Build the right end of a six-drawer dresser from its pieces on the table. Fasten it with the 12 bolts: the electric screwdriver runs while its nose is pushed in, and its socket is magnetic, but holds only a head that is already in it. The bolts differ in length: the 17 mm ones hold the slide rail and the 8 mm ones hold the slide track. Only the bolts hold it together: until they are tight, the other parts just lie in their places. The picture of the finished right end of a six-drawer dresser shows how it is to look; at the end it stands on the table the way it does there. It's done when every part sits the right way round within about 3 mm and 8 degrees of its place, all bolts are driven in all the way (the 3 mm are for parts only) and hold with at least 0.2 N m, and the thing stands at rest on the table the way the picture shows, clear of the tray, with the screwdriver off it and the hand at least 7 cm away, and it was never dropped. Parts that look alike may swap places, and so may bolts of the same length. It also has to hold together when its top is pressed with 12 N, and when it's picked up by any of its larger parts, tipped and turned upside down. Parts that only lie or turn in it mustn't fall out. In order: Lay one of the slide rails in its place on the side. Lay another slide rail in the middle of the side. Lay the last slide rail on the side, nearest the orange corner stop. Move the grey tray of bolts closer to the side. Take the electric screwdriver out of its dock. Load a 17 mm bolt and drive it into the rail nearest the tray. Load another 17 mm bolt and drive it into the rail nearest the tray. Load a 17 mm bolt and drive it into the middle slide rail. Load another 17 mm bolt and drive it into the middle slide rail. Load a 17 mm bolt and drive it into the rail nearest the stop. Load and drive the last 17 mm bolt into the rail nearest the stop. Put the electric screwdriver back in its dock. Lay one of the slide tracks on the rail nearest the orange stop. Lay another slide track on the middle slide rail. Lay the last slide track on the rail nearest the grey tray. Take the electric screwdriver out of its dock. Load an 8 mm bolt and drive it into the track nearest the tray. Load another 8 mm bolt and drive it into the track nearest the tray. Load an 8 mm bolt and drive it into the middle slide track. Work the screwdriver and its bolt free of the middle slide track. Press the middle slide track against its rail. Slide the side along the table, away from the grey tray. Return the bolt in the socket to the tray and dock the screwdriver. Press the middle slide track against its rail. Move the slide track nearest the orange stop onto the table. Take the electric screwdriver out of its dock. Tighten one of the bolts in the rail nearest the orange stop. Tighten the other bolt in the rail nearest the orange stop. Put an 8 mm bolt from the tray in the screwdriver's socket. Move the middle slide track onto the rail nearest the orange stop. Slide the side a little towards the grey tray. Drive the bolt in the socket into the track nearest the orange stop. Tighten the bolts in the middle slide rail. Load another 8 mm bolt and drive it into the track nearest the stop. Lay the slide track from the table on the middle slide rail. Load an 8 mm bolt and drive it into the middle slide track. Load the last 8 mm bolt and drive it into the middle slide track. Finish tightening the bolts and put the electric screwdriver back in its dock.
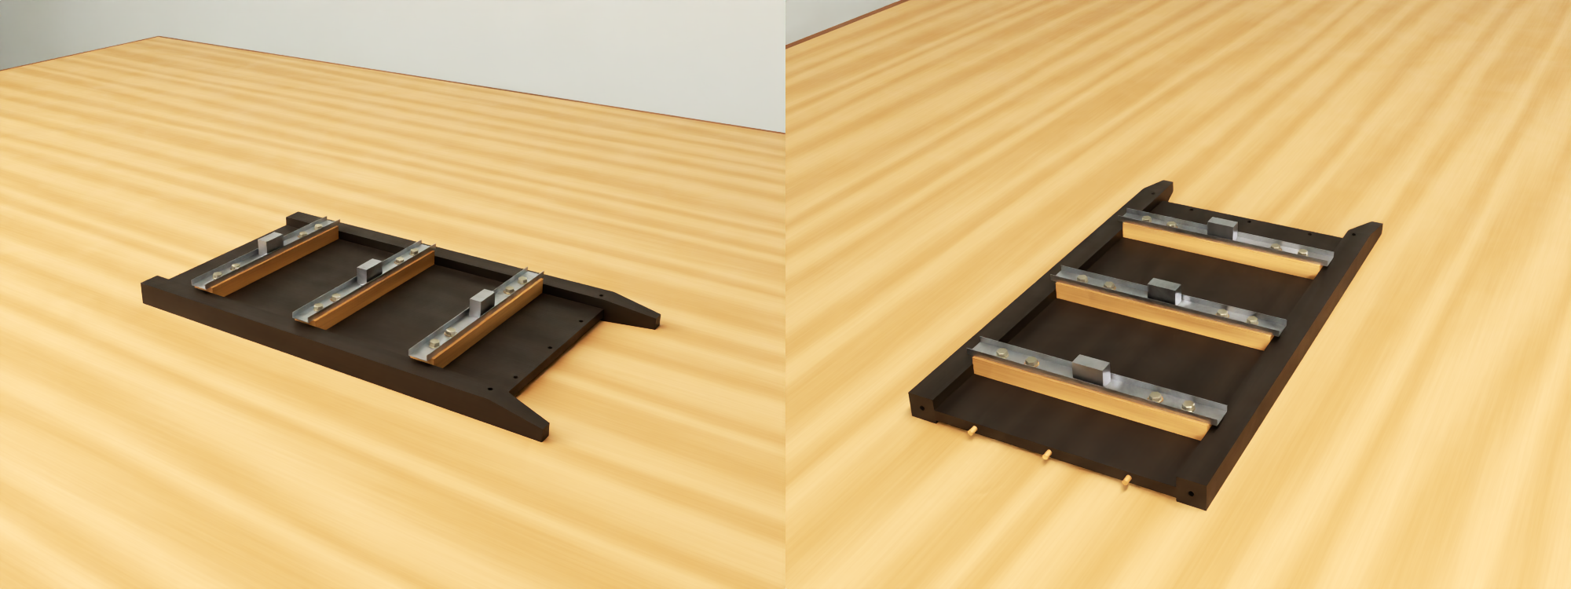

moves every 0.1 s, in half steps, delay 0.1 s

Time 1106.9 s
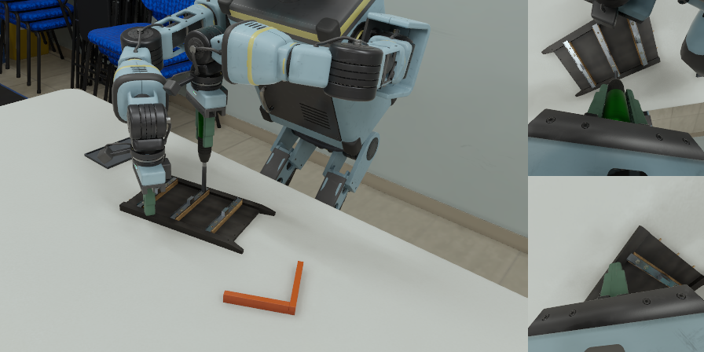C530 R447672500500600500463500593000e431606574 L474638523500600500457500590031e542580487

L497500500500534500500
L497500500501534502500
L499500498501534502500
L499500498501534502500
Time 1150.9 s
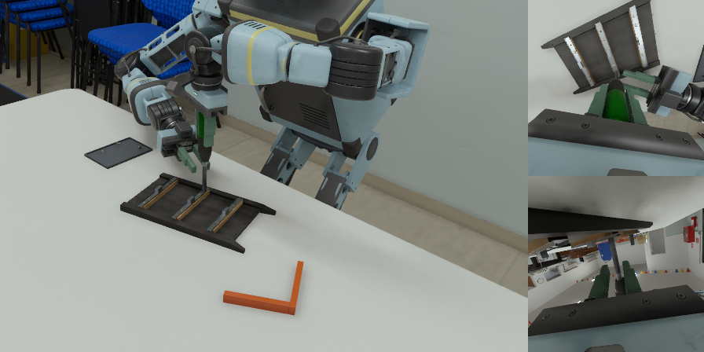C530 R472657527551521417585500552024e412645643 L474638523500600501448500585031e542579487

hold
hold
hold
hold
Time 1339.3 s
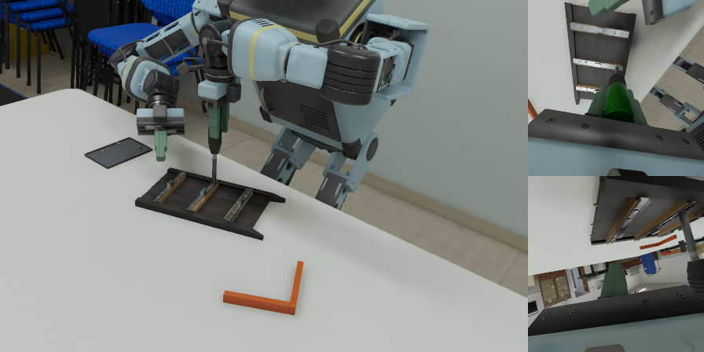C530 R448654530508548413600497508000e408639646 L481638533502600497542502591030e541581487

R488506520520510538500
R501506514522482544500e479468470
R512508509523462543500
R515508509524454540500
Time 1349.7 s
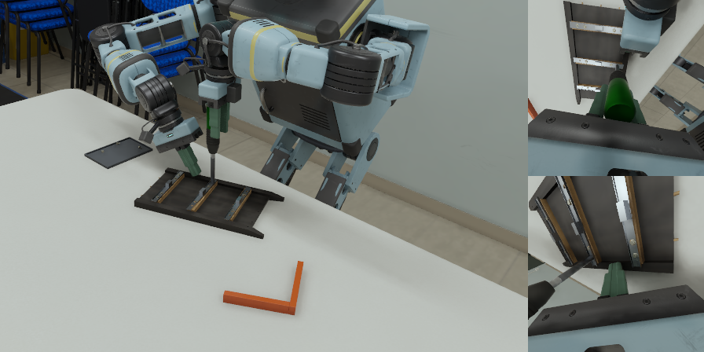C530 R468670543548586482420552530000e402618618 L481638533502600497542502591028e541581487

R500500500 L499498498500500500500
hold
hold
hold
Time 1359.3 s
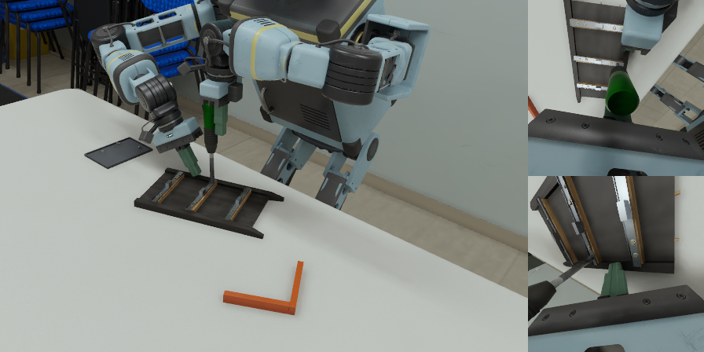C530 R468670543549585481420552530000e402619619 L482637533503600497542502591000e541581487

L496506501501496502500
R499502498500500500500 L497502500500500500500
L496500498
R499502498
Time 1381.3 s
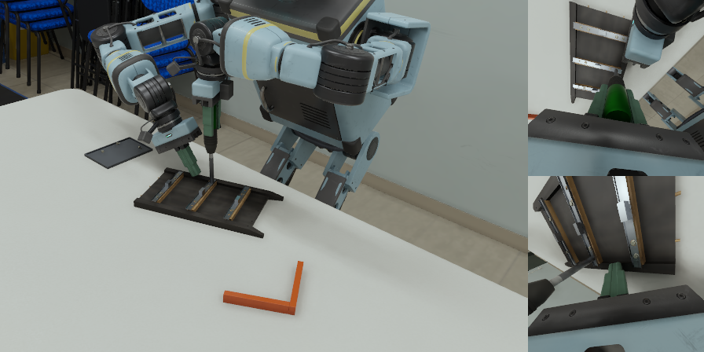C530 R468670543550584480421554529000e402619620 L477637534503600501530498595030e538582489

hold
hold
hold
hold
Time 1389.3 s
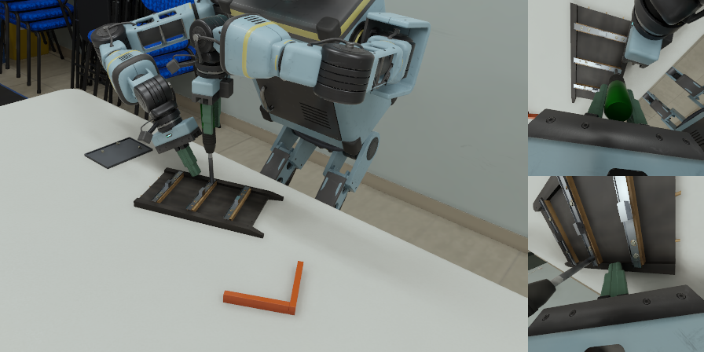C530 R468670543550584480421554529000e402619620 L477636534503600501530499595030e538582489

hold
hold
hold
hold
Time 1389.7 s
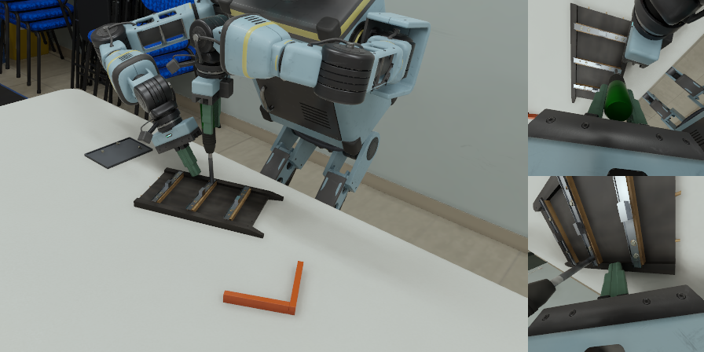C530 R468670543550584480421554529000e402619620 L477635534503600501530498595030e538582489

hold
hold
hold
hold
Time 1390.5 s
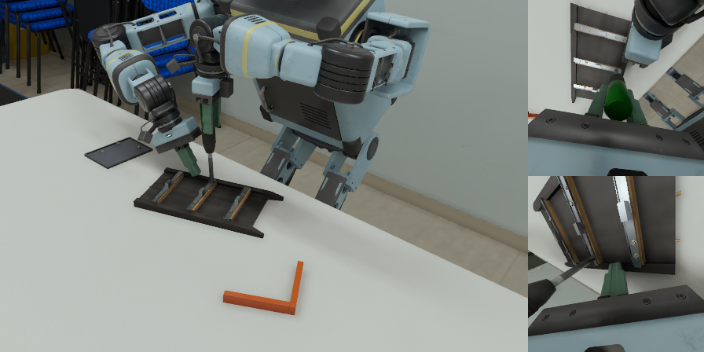C530 R468670543550584480421554529000e402619620 L477635534503600501530498595031e538582489

hold
hold
hold
hold
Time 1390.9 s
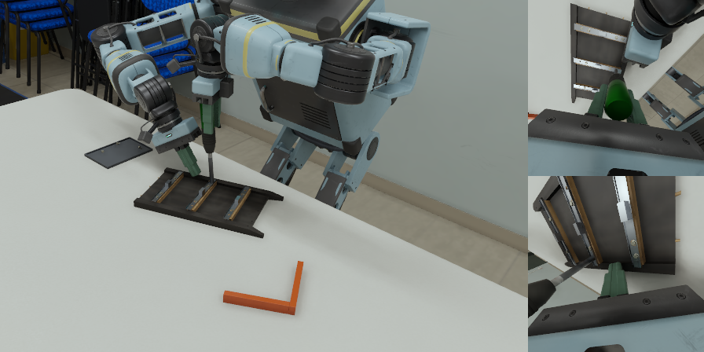C530 R468670543550584480421554529000e402619620 L477635534503600501530498595031e538582489

hold
hold
hold
L500508500504500499519
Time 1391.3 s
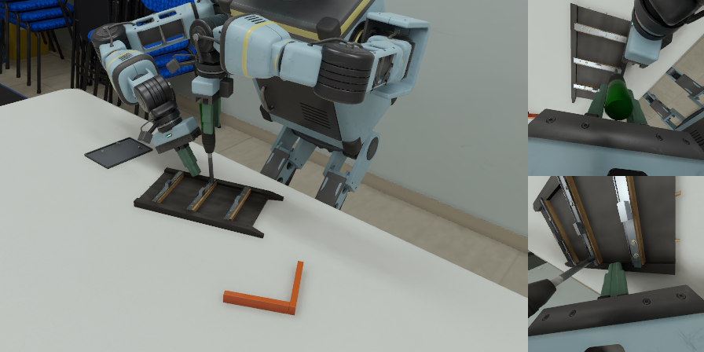C530 R468670543550584480421554529000e402619620 L477635534503600501530499595030e538582489

hold
hold
L498502497503500500500
hold
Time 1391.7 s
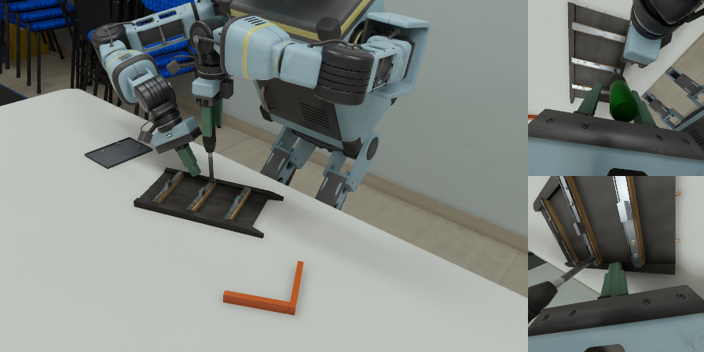C530 R468670543550584480421554529000e402619620 L477636535503600502530497595050e538582489

hold
hold
hold
hold
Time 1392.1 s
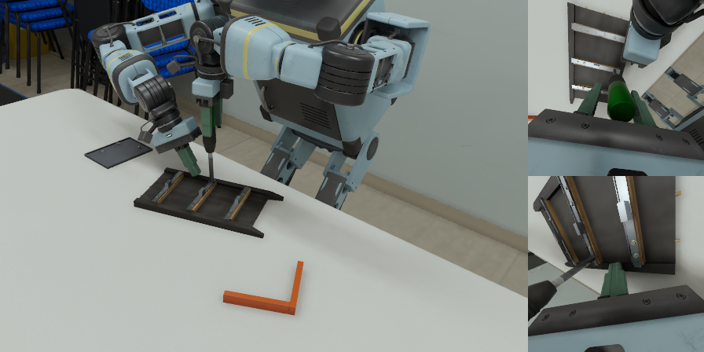C530 R468670543550584480421554529000e402619620 L477636535503600502530497595050e538582488

hold
hold
hold
hold
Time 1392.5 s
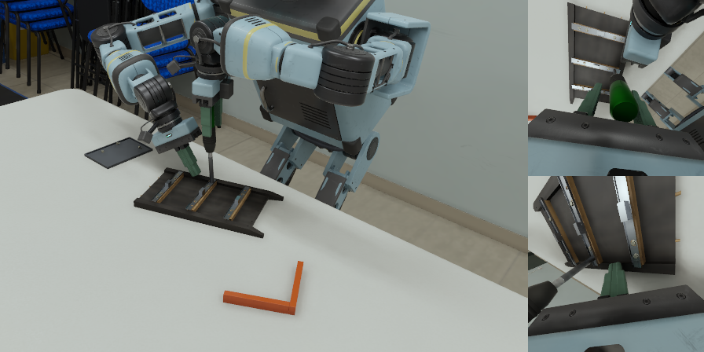C530 R468670543550584480421554529000e402619620 L477636535503600502530497595050e538582488

hold
hold
hold
hold
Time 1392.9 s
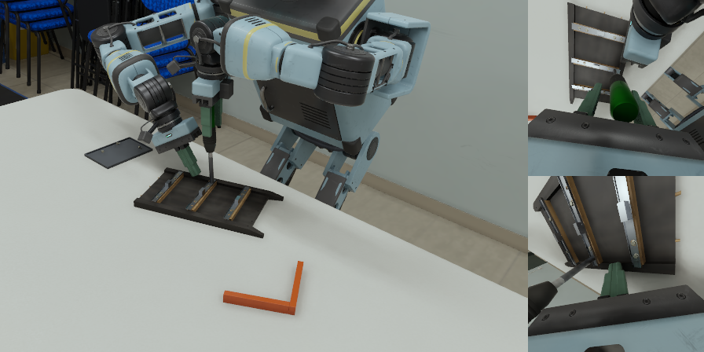C530 R468670543550584480421554529000e402619620 L477636535503600502530497595050e538582488

hold
hold
hold
hold
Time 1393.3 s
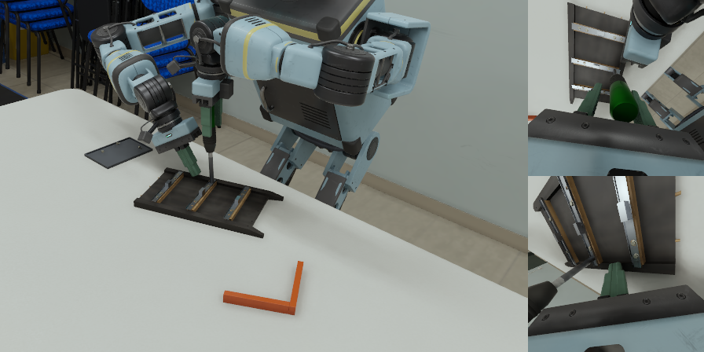C530 R468670543550584480421554529000e402619620 L477636535503600502530497595050e538582488

hold
hold
hold
hold
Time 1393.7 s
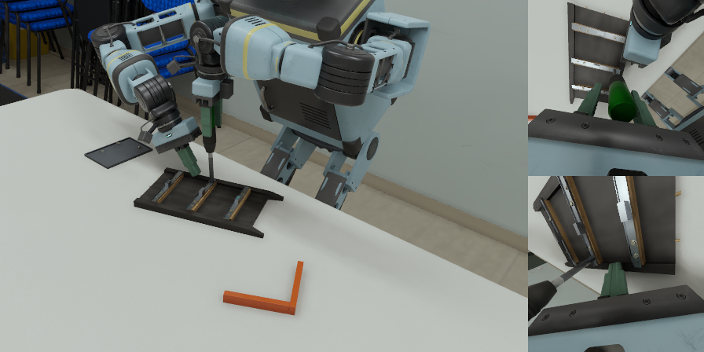C530 R468670543550584480421554529000e402619620 L477636535503600502530497595050e538582488

hold
hold
hold
hold
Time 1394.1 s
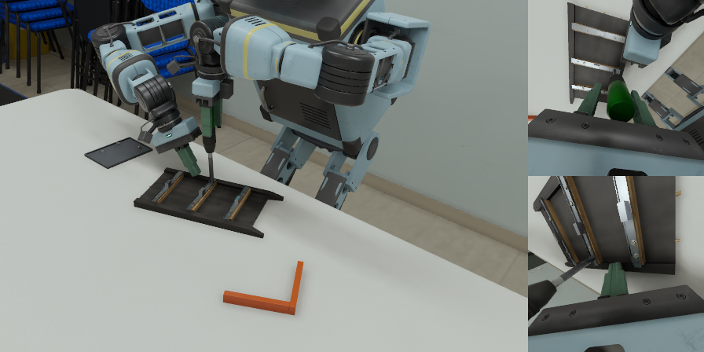C530 R468670543550584480421554529000e402619620 L477636535503600502530497595050e538582488

hold
hold
hold
hold
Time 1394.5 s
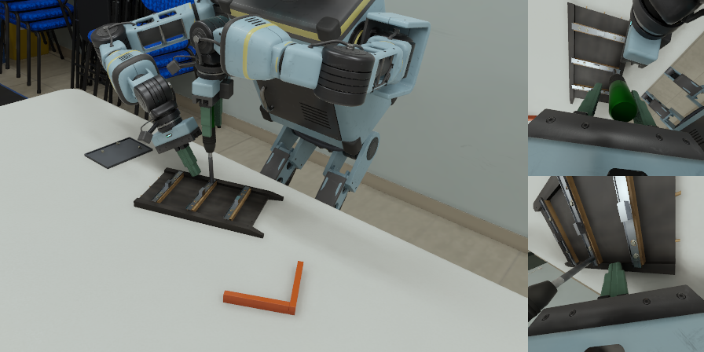C530 R468670543550584480421554529000e402619620 L477636535503600502530497595050e538582488

hold
hold
hold
hold
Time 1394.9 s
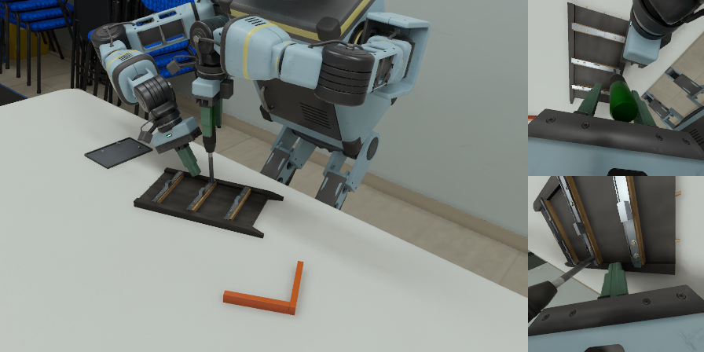C530 R468670543550584480421554529000e402619620 L477636535503600502530497595050e538582488

L499504496
L498510497497500502500
R500538500 L499516498494500505460
L500512500495500504460
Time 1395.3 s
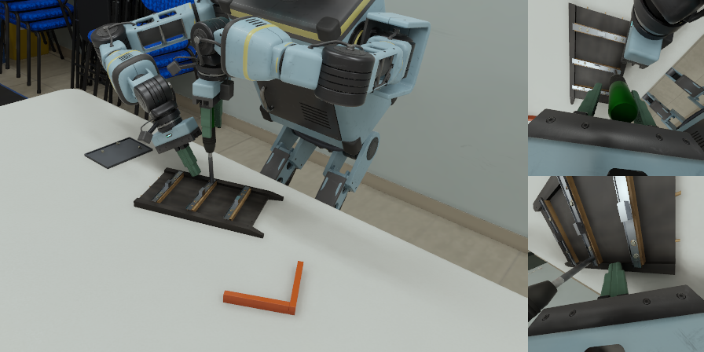C530 R468670543550584480421554529000e402619620 L477637534502600501530499595050e538583488

L499506498498498501460
L498502497500498500466
L498502497502500499500
hold
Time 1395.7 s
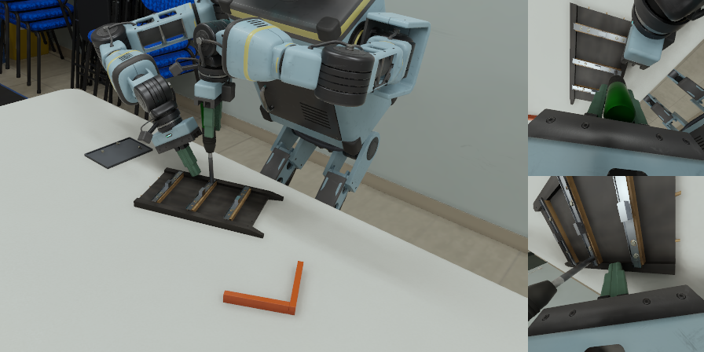C530 R468670543550584480421554529000e402619620 L477638535501600499529501596031e538583488

hold
hold
hold
hold
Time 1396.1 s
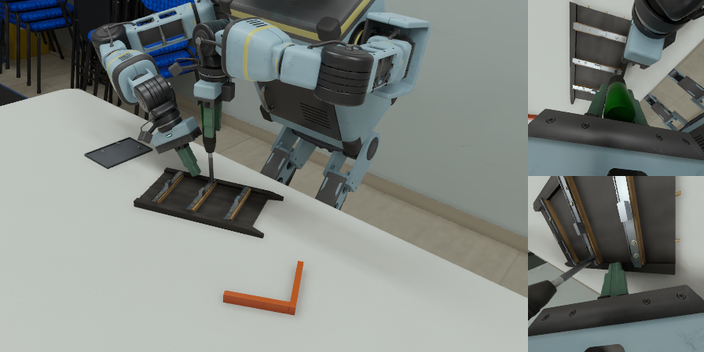C530 R468670543550584480421554529000e402619620 L477638535501600499529501596031e538583489

hold
hold
hold
hold
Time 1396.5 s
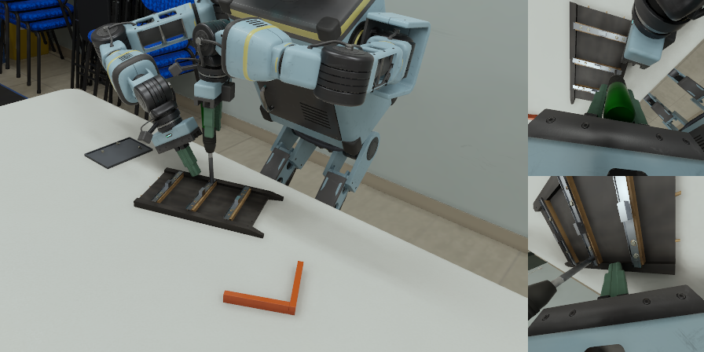C530 R468670543550584480421554529000e402619620 L477638535502600499529501596031e538583489

hold
hold
hold
hold
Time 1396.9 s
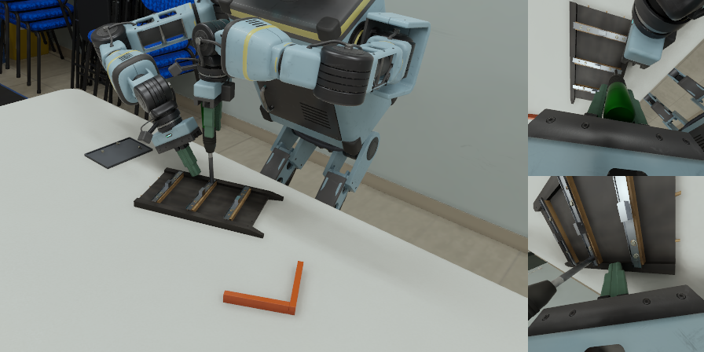C530 R468670543550584480421554529000e402619620 L477638535502600499529501596031e538582489

hold
hold
hold
hold
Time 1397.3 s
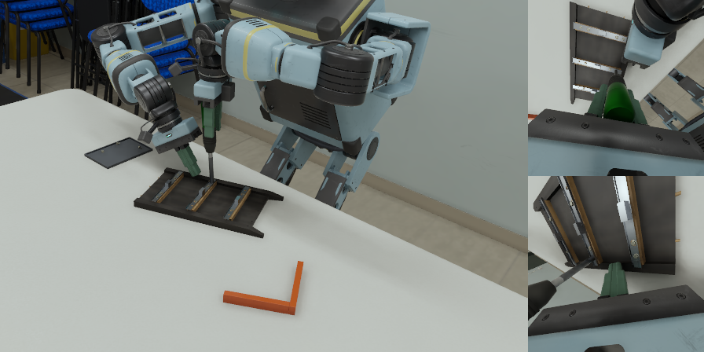C530 R468670543550584480421554529000e402619620 L477638535502600499529501596031e538582489

hold
hold
L496504498501500502500
hold
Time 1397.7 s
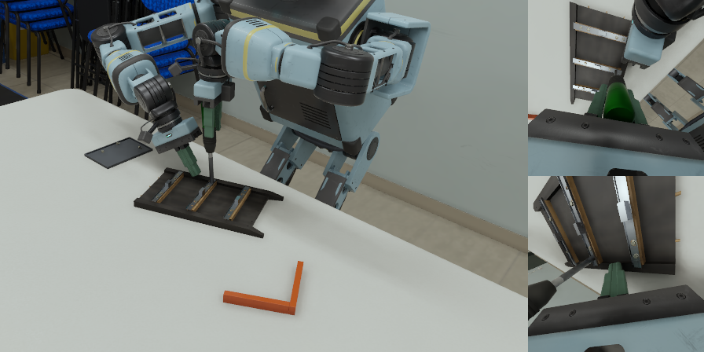C530 R468670543550584480421554529000e402619620 L477638535502600499529501596031e538582489

hold
hold
hold
hold
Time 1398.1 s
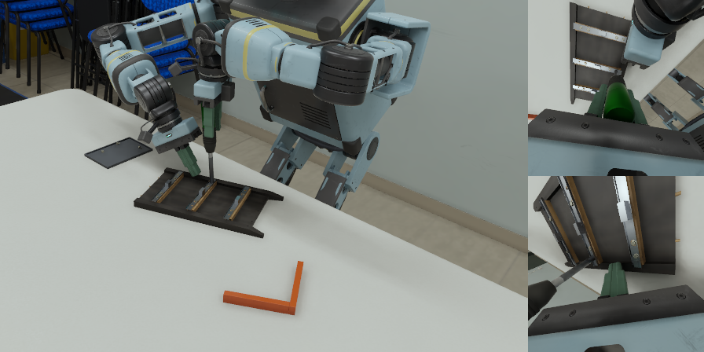C530 R468670543550584480421554529000e402619620 L477638535502600499529501596031e538582489

hold
hold
hold
hold
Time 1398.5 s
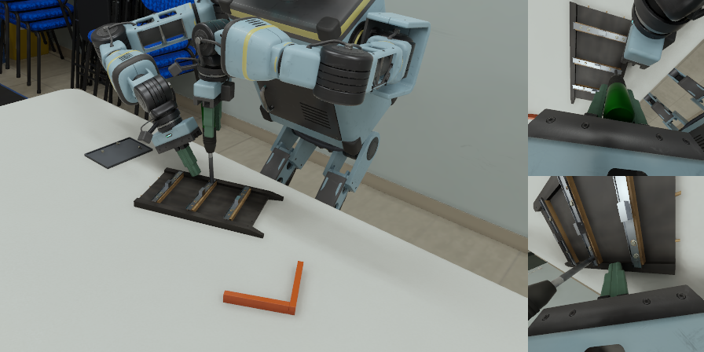C530 R468670543550584480421554529000e402619620 L477638535502600498529501596031e538582489

hold
hold
hold
hold
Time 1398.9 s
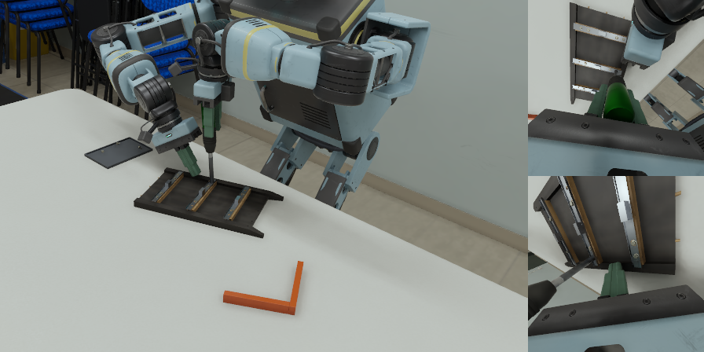C530 R468670543550584480421554529000e402619620 L477638535501600499529501596031e538582489

hold
L497504492504500499500
L494504482512500499500
L491504476515500496500
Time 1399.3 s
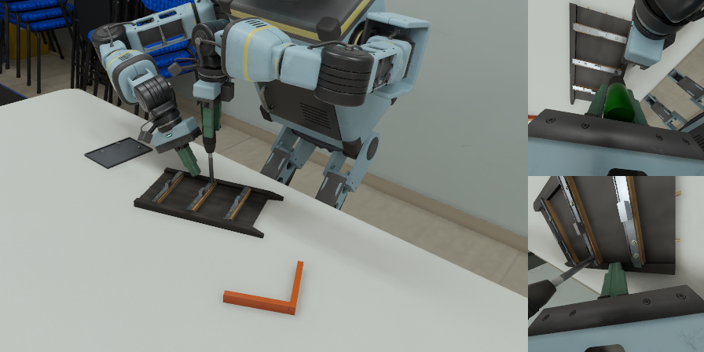C530 R468670543550584480421554529000e402619620 L477638534502600501530499596031e538583488

L492502473515500496500
L490500475513500497500
L492500481
hold
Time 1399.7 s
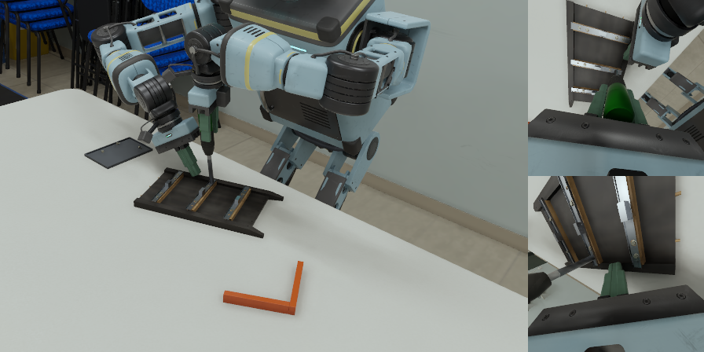C530 R468670543550584480421554529000e402619620 L476638531505599511530488595031e540586487

hold
hold
hold
hold
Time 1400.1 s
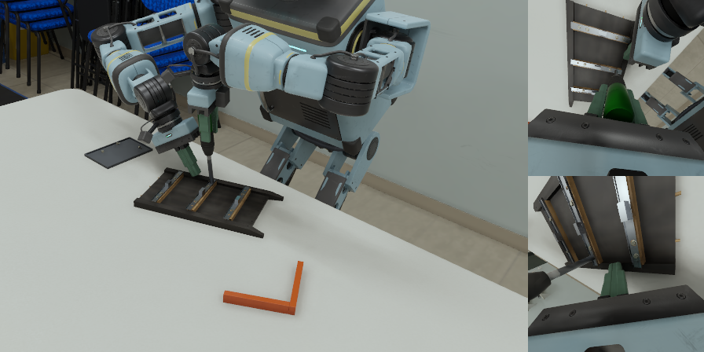C530 R468670543550584480421554529000e402619620 L476638530505599511530488595031e540586487

L494500492500498503500
hold
L494502489501498502500
L494502482504500502500
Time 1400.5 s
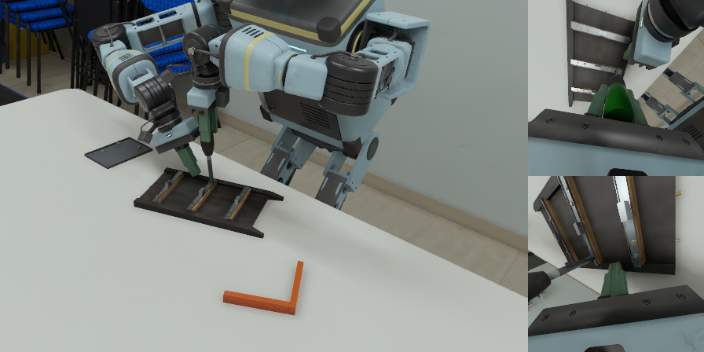C530 R468670543550584480421554529000e402619620 L476638530506599511530487595031e540586487

L494504479506500501500
L493506478507498499500
hold
hold
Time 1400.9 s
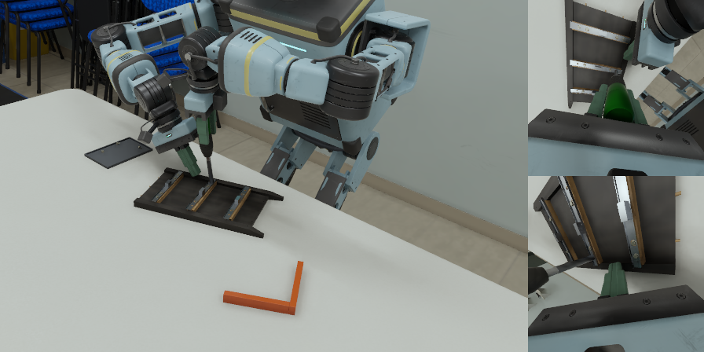C530 R468670543550584480421554529000e402619620 L475638528508598517529481594031e541588486

hold
L495504491497500502500
hold
hold
